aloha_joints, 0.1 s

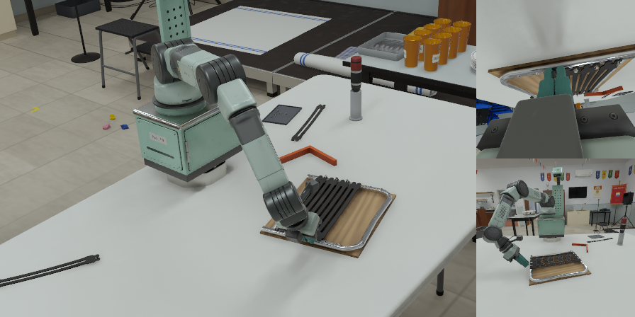R joints 25 74 7 65 25 65 40, 531 -123 44, -14 57 -81, -97 -23 0, 6. Camera 1361 -1194 1006, -62 63 -47, 74 67 -8
[0.437, 1.298, 0.119, 1.128, 0.431, 1.142, 0.691, 0.07]

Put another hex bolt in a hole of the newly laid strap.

[0.440, 1.307, 0.119, 1.122, 0.434, 1.138, 0.691, 0.07]
